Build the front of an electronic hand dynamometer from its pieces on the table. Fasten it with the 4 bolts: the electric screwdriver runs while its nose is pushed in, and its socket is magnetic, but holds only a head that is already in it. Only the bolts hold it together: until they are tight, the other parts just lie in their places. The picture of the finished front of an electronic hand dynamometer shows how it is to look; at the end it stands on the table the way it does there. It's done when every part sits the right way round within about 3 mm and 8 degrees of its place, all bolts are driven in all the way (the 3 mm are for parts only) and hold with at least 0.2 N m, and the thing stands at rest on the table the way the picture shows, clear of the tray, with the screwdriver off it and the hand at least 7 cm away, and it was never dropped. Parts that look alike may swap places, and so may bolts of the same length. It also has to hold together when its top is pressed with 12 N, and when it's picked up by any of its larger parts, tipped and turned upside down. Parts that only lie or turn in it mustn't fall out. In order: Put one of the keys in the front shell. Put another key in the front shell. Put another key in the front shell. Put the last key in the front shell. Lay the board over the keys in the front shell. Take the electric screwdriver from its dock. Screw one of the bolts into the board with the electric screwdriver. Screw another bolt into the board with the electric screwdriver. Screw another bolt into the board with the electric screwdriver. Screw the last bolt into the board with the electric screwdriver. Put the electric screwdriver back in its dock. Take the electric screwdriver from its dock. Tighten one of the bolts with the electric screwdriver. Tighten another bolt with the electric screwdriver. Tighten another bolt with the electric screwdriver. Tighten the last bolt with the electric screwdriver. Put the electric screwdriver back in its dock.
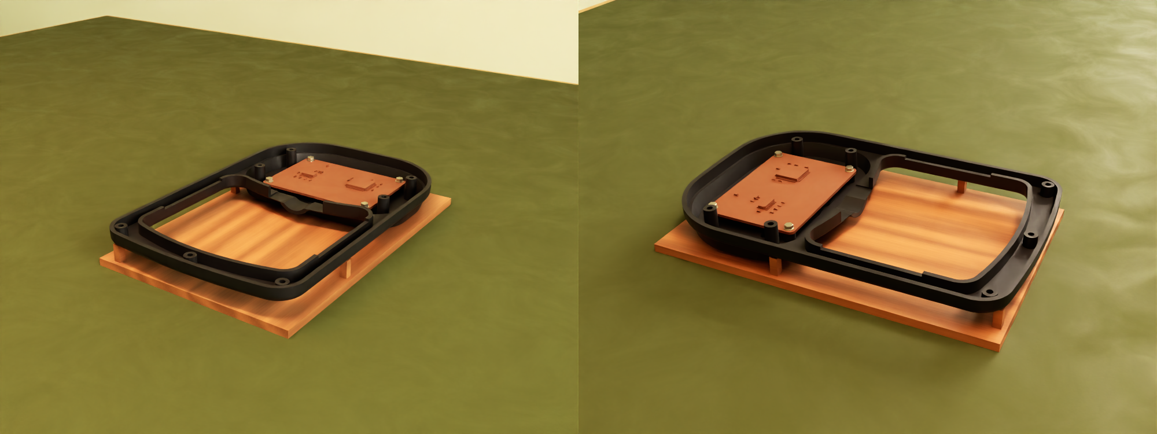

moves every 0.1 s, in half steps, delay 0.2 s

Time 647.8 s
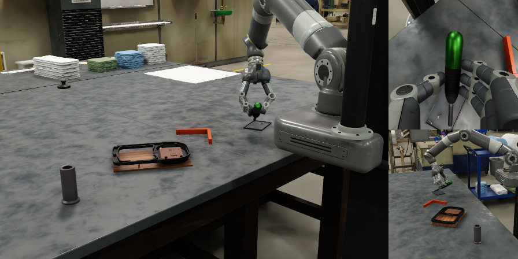C517 R556612671496586449400499507024t500474675i530522678m500522678r470522678e562507619

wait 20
Ri500487496
hold
hold
hold
hold
hold
Rr500487495
hold
hold
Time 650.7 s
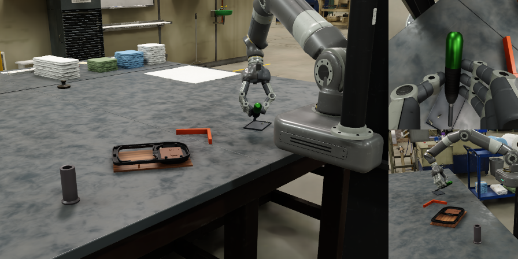C517 R556612671496586449400499507024t500474675i530522678m500522678r470522678e562507619

Rr500488496
hold
hold
hold
hold
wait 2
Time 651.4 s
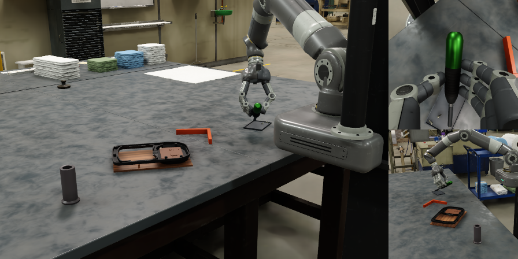C517 R556612671496586449400499507024t500474675i530522678m500522678r470522678e562507619

hold
hold
hold
hold
hold
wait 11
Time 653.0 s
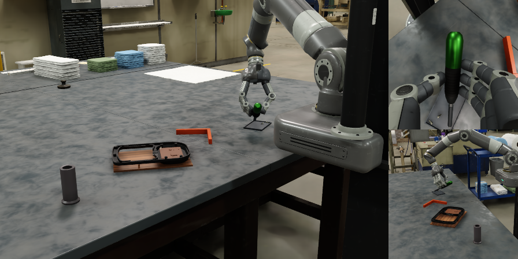C517 R556612671496586449400499507024t500474675i530522678m500522678r470522678e562507619

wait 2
R498496498
R492484493498502500500
R484470485496506501500
R475458479492508500500
R463450471488512501500
R449446464484516503500t500522491
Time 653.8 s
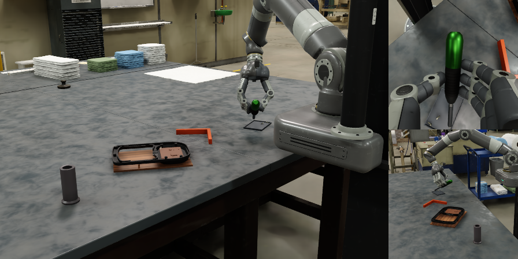C517 R553608669494584447401499510024t500474675i530522678m500522678r470522678e562505618

R440444458482518504500
R436450452480520504500
R436460450479522505500e489488486
R438472452477524507500
R438482452477522509500
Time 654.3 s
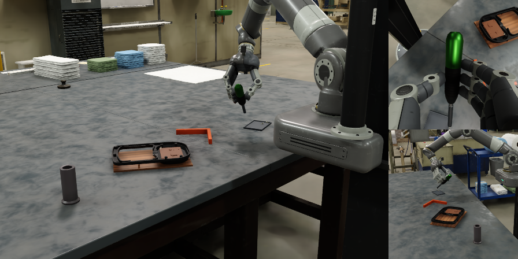C517 R536593656480574435404499529024t500474675i530522678m500522678r470522678e560498613

R442484449477522509500
R444484449477522509500
R446484450480520511500e489490486
R451486451480520512500
R452486449480520512500
